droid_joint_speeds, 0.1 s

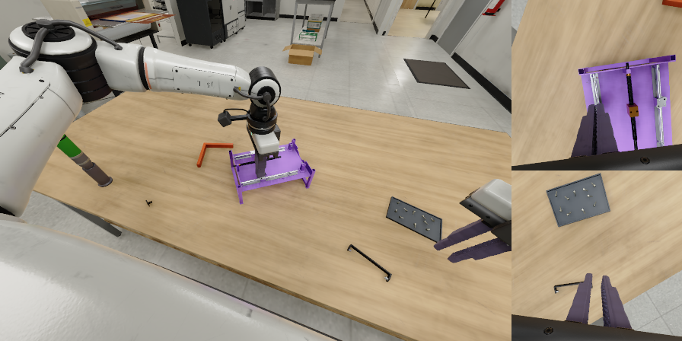R joints 86 73 -84 120 90 -92 89, 381 -329 149, 0 0 -100, -67 -74 0, 17. L joints 100 29 -107 93 -81 78 6, 479 122 123, -1 0 -100, 83 55 -1, 2. Torso joints 338. Base. Head 18 50. Camera 143 24 543, 61 20 -76, 32 -95 0

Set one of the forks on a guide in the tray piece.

[0.00, 0.00, 0.00, -0.01, 0.00, 0.00, 0.00, 0.87, -0.01, 0.02, -0.01, 0.02, -0.01, -0.01, 0.00, 1.00, 0.000, 0.000, 0.000, 0.00, 0.00, 0.00]
